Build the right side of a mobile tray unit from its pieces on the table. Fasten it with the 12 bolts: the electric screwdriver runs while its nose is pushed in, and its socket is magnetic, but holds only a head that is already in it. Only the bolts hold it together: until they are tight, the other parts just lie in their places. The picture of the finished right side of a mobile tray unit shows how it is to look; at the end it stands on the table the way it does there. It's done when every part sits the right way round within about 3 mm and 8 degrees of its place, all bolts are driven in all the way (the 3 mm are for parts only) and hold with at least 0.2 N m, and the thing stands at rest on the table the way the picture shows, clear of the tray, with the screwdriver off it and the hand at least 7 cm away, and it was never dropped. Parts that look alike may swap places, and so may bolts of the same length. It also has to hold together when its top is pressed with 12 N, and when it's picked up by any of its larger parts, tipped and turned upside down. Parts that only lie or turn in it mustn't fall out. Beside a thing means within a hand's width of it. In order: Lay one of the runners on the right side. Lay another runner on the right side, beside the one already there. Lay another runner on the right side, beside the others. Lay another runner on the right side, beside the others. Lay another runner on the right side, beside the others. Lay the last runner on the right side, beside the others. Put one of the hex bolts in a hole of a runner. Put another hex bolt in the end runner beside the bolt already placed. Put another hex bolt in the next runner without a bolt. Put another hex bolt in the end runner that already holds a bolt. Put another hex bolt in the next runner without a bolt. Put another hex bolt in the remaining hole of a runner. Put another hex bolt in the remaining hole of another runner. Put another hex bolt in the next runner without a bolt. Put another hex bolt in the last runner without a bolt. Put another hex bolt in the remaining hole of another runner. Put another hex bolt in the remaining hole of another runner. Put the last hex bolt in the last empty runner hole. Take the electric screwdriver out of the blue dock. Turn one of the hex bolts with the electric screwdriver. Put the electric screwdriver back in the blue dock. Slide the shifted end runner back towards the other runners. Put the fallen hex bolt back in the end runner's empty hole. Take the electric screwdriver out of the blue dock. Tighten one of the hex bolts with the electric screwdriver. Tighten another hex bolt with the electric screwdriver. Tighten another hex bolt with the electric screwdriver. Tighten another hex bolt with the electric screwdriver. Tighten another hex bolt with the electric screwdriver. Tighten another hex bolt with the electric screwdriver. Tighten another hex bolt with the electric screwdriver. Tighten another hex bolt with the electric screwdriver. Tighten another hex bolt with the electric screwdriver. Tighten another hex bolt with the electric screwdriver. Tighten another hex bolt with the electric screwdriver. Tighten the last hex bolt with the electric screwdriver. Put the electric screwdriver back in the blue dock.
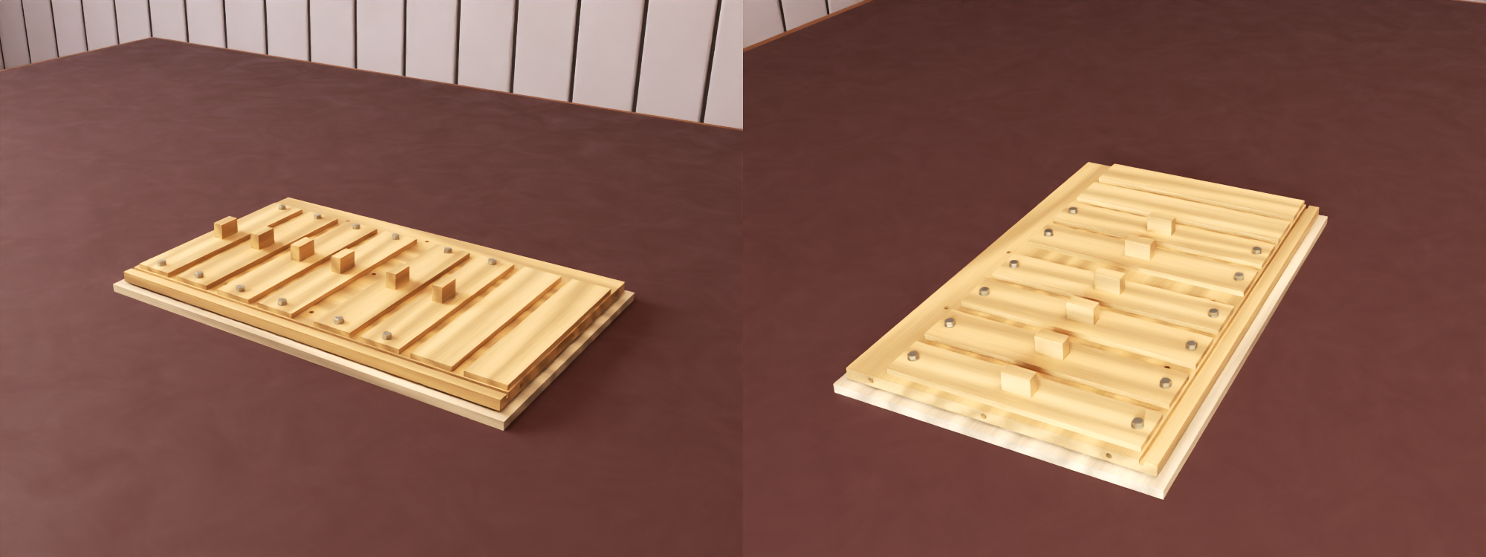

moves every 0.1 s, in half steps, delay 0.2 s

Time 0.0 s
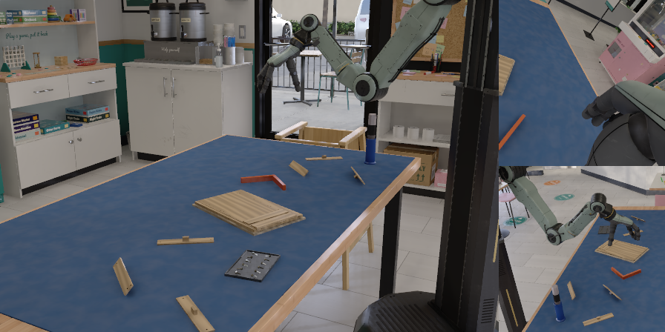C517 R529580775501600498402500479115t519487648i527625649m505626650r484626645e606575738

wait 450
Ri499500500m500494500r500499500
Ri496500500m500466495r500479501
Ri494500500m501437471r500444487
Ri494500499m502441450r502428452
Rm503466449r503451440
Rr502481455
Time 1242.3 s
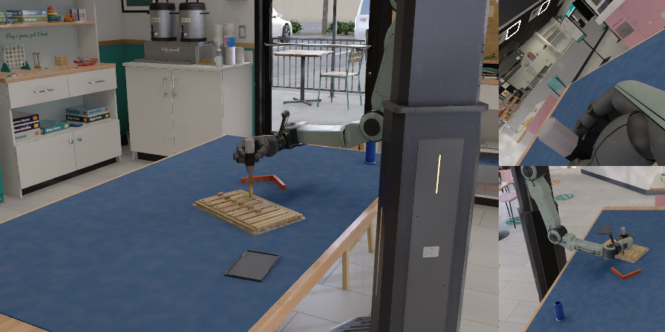C517 R499623689486510401402512515022t517536648i531576650m509579650r486552567e603598687

R476514529476500478500
R478512528479500479500
R484510521483500484500
R490504511490500489500t505538484
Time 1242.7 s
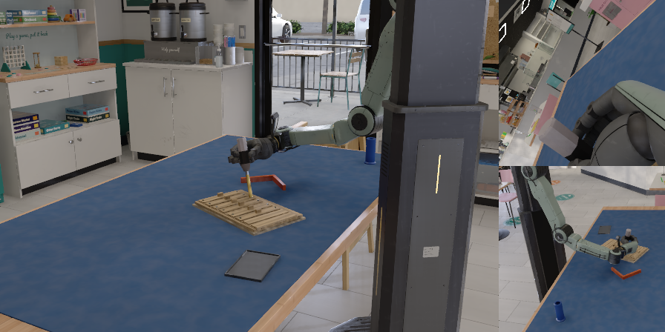C517 R494624695487494401405528511022t517536648i531576650m509579650r486552567e595595694

R495494504
R500484500
R502476499504502505500
R503472496510500506500
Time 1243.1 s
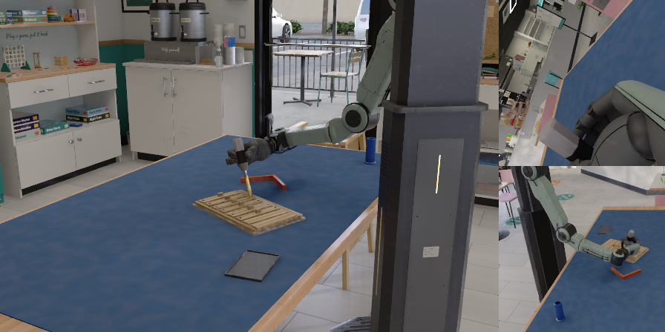C517 R492624697487488402407535508022t515536648i530576650m509579650r486552567e590593698

R499466498515500513500
R493468503519500517500
R488476512525500519500
R484484519525498519500
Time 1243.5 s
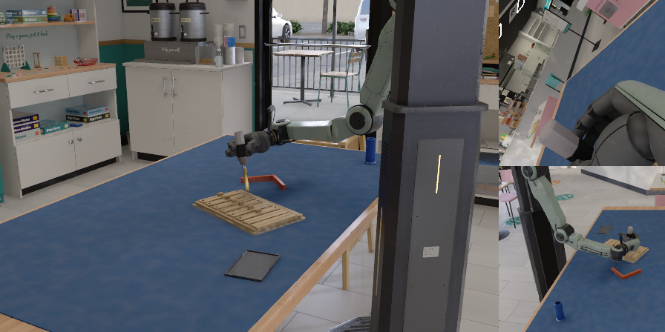C517 R492618697487497401405528512022t515536648i530576650m509579650r486552567e593595696

R484494519521498516500
R486500513515500513500
R491502509508502507500t507538485
R497502504504500503500
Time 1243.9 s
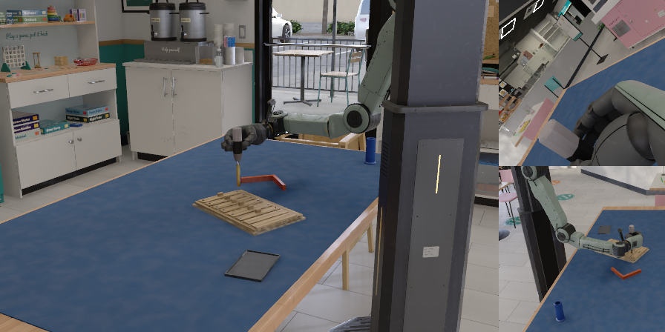C517 R489616701487512402402513515022t515536648i530576650m509579650r486552567e591594697

R500500500501500502500
Rt508538484
Rt508539484i498481493
hold
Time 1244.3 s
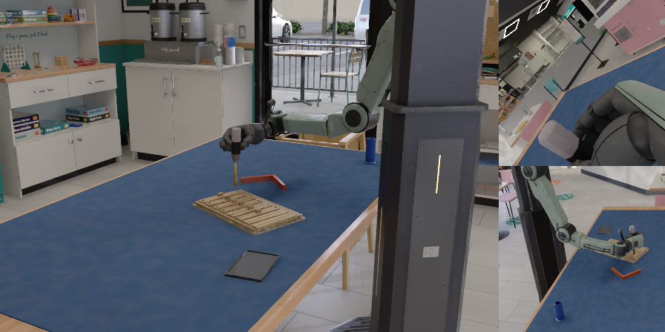C517 R488616701486515402402510515022t515536648i530575650m509579650r486552567e590593698

hold
hold
Rt508539484
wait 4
Rt509539484
hold
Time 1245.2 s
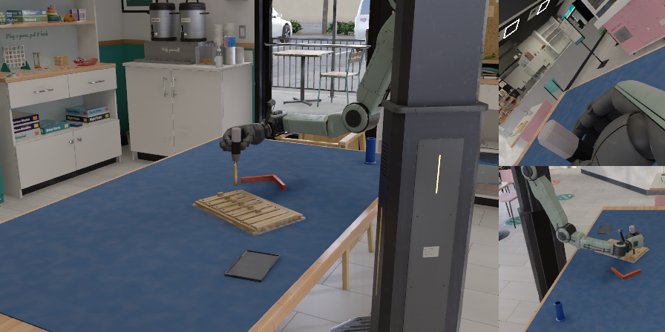C517 R488616701486515402402510515022t515536648i531575650m509579650r486552567e591593698

hold
hold
hold
hold
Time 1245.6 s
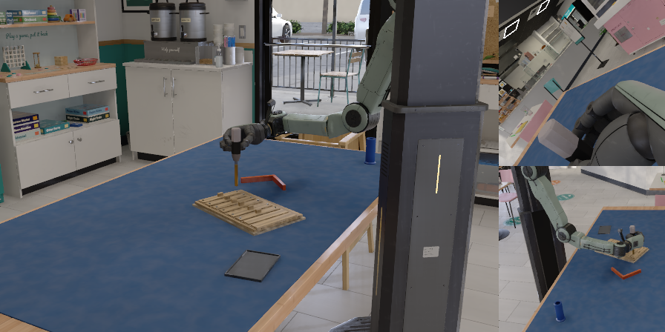C517 R488616701486515402402510515022t516535648i531575650m509578650r486552567e591593698

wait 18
Ri496480493
hold
hold
hold
Rm499482492
hold
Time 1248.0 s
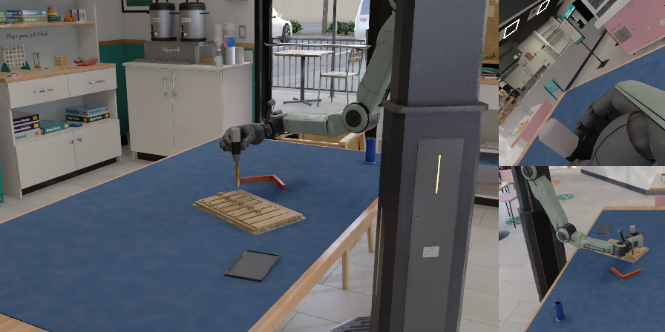C517 R488616701486515402402510515022t517535648i529576650m509578649r486552567e591593698

hold
hold
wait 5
R498504501i499480493
R496514502
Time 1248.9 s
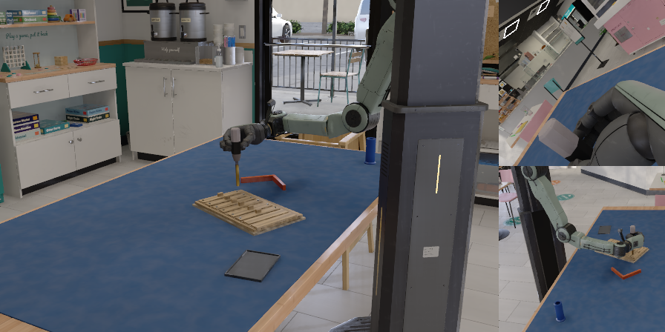C517 R488616701486515402402510515022t517535648i529576650m509578649r486552567e591593698

R498514501m498481492
R500506500502500499500i497481493
R500500500
hold
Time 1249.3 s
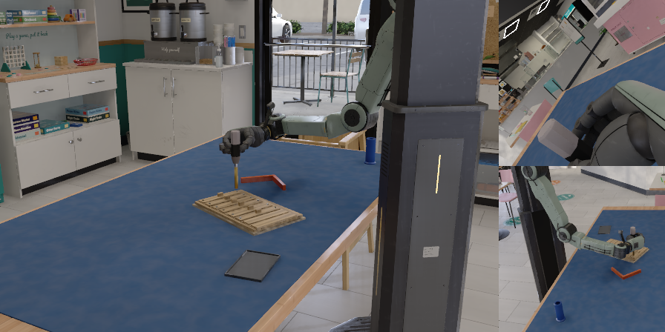C517 R487619702486515402402510515022t517535648i531576650m509578650r486552567e590593699

hold
hold
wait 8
R500502500
R499506498
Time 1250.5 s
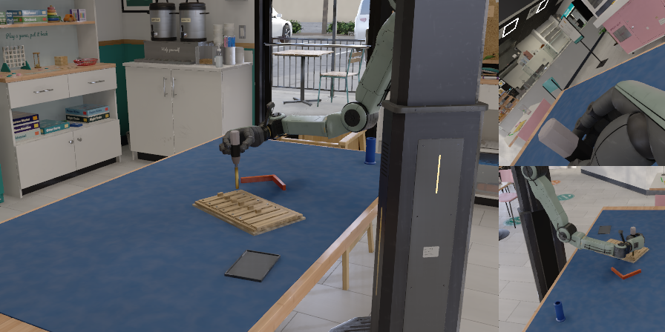C517 R487619702486515402402510515022t517535648i530576650m508578650r486552567e590593699

R497508499
R498508501
R500506500
hold
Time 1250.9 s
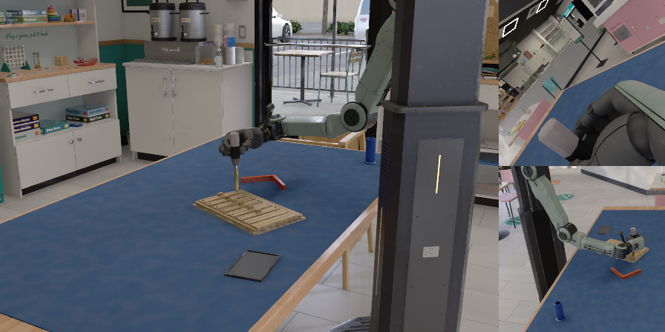C517 R487621701486515402402510515022t517535648i530576650m508578650r486552567e589593699

hold
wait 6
R501504502
R501508502
R502510499
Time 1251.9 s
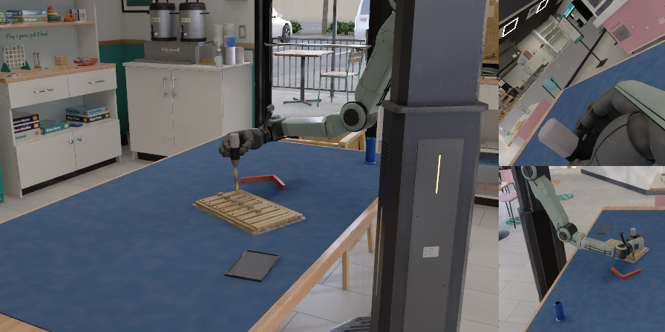C517 R487621701486515402402510515022t517535648i530576650m508578650r486552567e589593699

R502510499
R502510499t506540483
hold
hold
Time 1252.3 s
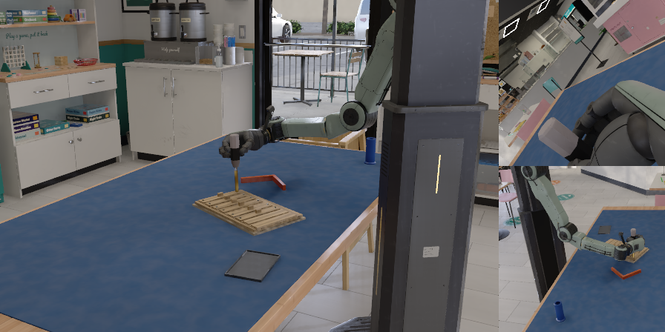C517 R487622702486515402402509515022t518535648i530576650m508578650r486552567e589592699

R499508498t506539484
R499510498t506537485i497478492m498478490
hold
Rt506538484m499480491
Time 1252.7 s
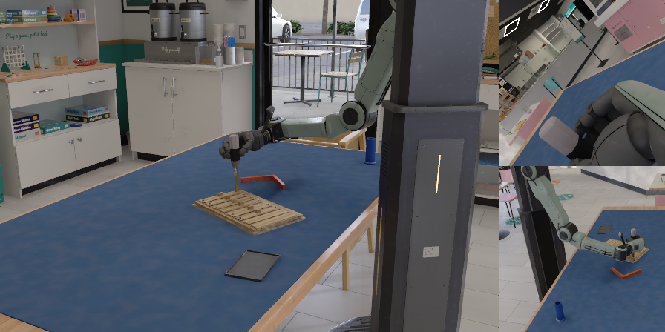C517 R487623702487515402402509515022t517537648i531577650m509579651r486552567e588592700

R502510499
hold
hold
hold
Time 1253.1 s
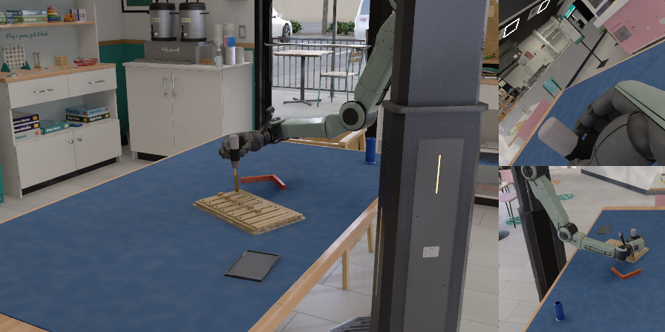C517 R487623702486515402402509515022t518536648i531577650m509578650r486552567e588592700

R502510499
R504512498t505539484
hold
hold
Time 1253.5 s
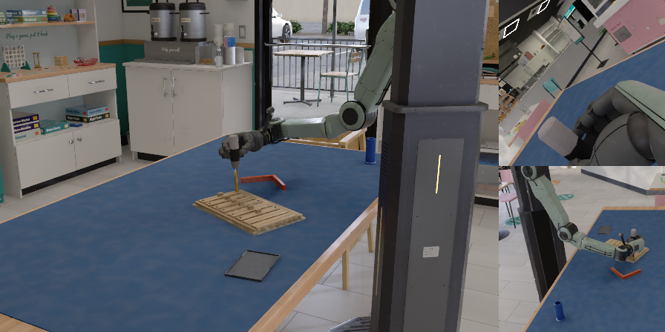C517 R486623702486515402402509515022t518536648i531577650m509578650r486552567e588592700

R501510497
hold
hold
Rt504539484
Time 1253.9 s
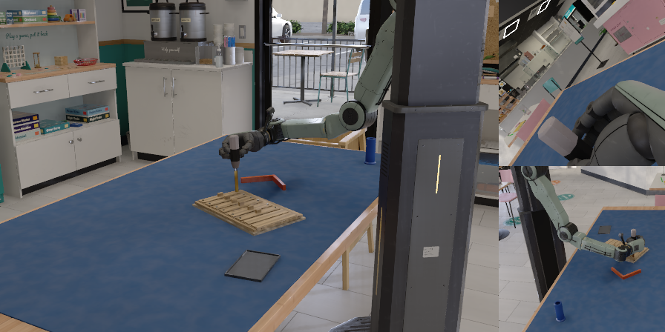C517 R487623702486515402402509515022t518536648i531577650m509578650r486552567e588592700

hold
R504510498500500500500
R513506500499500507500
R525504501499500516500
R535504503498500523500
R540508505496500529500
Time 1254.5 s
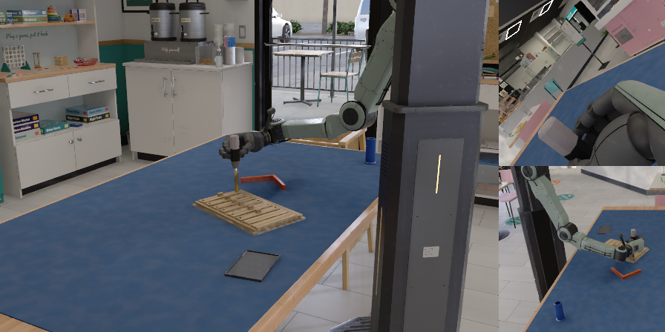C517 R487623702486514402401506515022t518536648i531577650m509578650r486552567e589592700

R542512504494500529500t504538484i497480492
R539512503494500529500
R532510502496500524500
R522506500499498516500i497480493
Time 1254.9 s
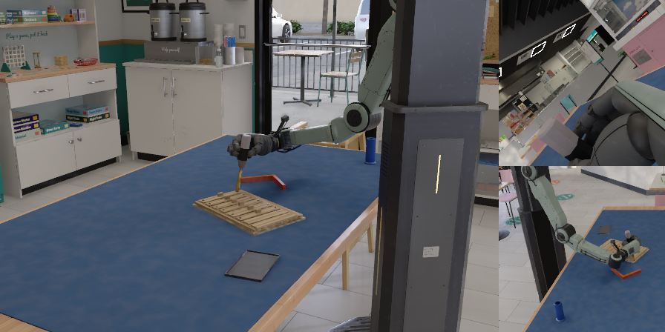C517 R496623703483509402402486516022t518536648i531576650m509578650r486552567e592593699

R511498499499498507500
R504490498
R502482499
R503478501
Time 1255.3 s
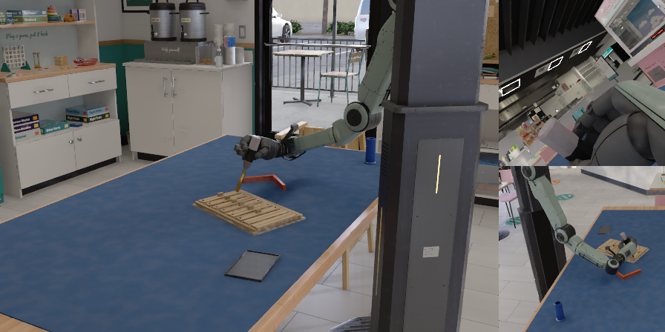C517 R500624703482505402405474516022t517536648i531576650m509578650r486552567e592593700

R503482501t506539484
R500488500
R498494501
Rt507539484
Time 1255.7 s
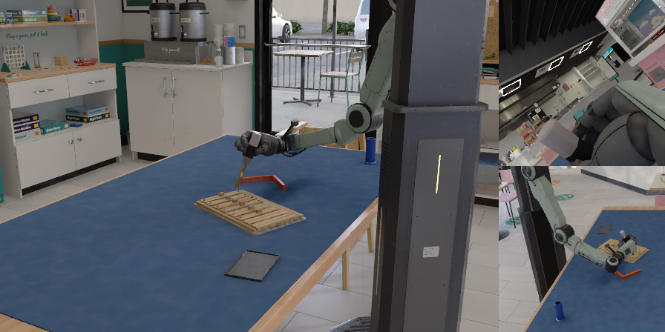C517 R501620703483505402405474516022t516535648i531576650m509578650r486552567e594594699

hold
R502498499
hold
hold
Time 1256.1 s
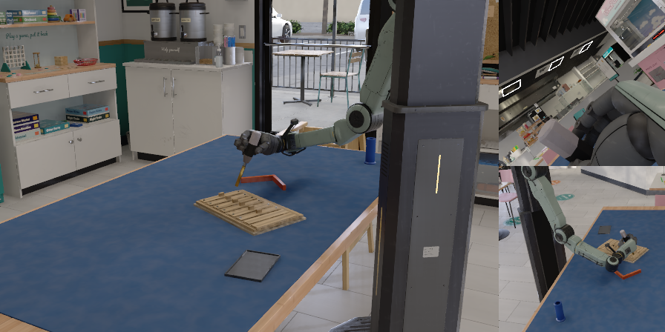C517 R501619703483505402405474516022t516535648i531576650m509578650r486552567e594594699

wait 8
Rt508539484
hold
hold
hold
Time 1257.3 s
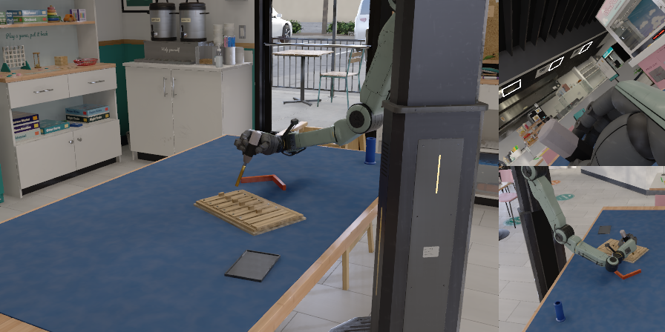C517 R501619703483505402405474516022t517535648i531576650m509578650r486552567e594594699

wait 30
Rm498481491
hold
hold
hold
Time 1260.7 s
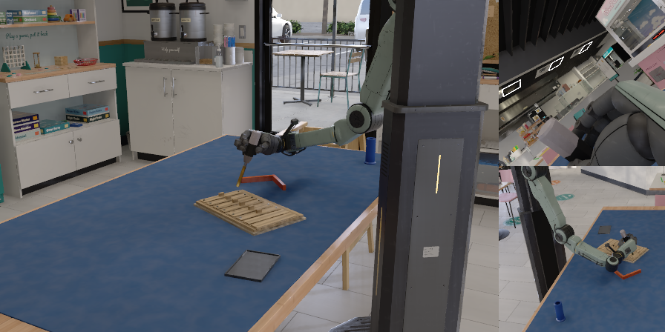C517 R501619703483505402405474516022t517535648i531576650m508578649r486552567e594594699

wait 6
Rt506539484
hold
hold
hold
hold
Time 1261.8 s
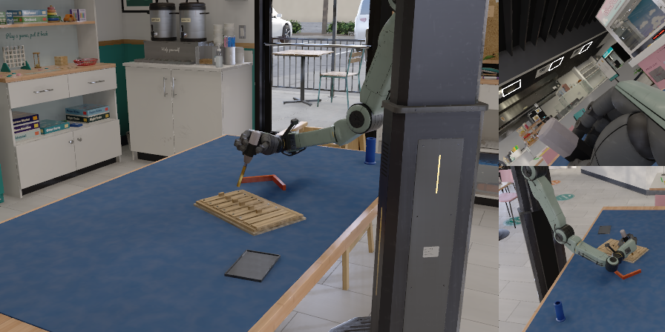C517 R501619703483505402405474516022t517535648i531576650m507578649r486552567e594594699

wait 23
Rt506539484
hold
hold
hold
hold
hold
hold
hold
hold
Rm500482492
hold
hold
hold
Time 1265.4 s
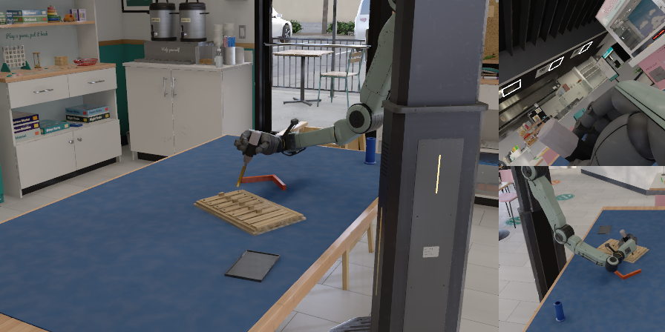C517 R501619703483505402405474516022t517535648i531576650m508578649r486552567e594594699

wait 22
Rt507540483
hold
hold
hold
hold
hold
hold
hold
R503496501
R504490505500502500500
R514484511500504500500
R529480524499508498500
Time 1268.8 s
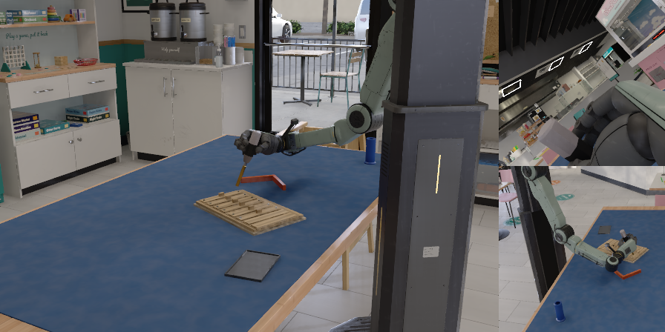C517 R501619703483505402405474516022t517535648i531576650m509578649r486552567e594594698

R547476537499514498500
R564476551500520496500
R577478559499524494500
R581484563499526494500
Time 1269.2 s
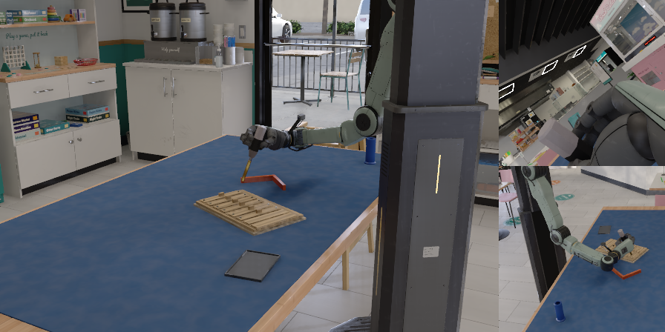C517 R507615708476505403406475522022t517535648i531576650m509578649r486552567e601597695

R584484564497526495500
R585482561497524495500
R585480561497524495500
R584482564497524495500
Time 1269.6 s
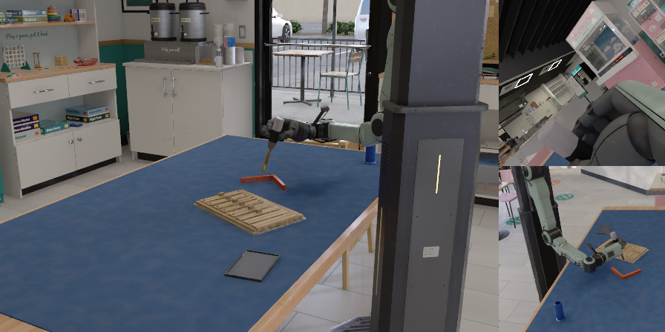C517 R524611722457507410411480541022t517535648i531576650m509578649r486552567e613599686

R582484565497524495500
R581484563497524495500
R583484562497524495500
R581486563497524495500
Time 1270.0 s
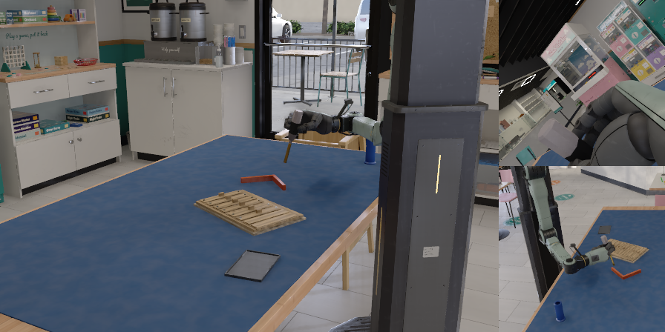C517 R543607736440508420420485558022t517535648i531576650m509578649r486552567e617600681

R581486563497524495500t508540483
R581484563496524495500
R581480563496524495500i496480492
R579480564496524495500
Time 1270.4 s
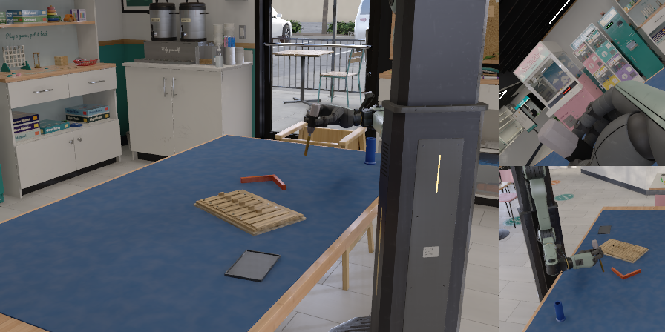C517 R561604750426510434433489573022t517535648i531576650m509578649r486552567e619600680

R580480566495526494500
R579478564495526494500
R579480564497524495500
R579484564496524495500
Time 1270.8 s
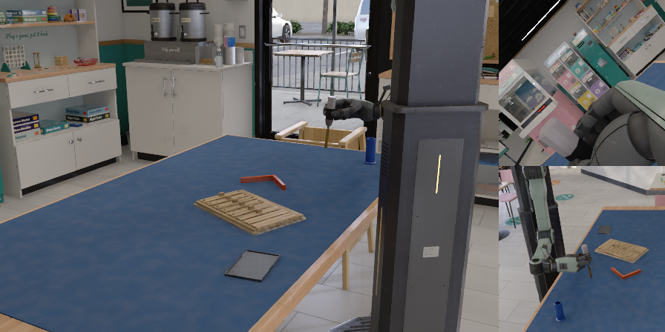C517 R579600765414511450449495586022t517535648i529576650m509577649r486552567e622600684

R580486566494526496500
R581484568496526495500t507539483
R581482568496526495500
R581484568494526496500i499480493
